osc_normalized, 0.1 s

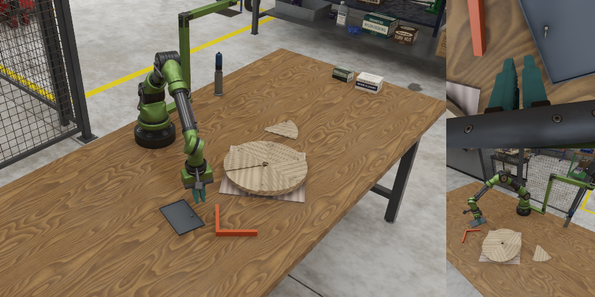R 441 -203 54, 1 8 -100, -51 -86 -7, 11. Camera 1272 -1065 1079, -53 63 -57, 76 65 2

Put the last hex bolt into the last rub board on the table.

[-0.006, -0.056, -0.013, -0.023, 0.019, -0.057, 0.76]
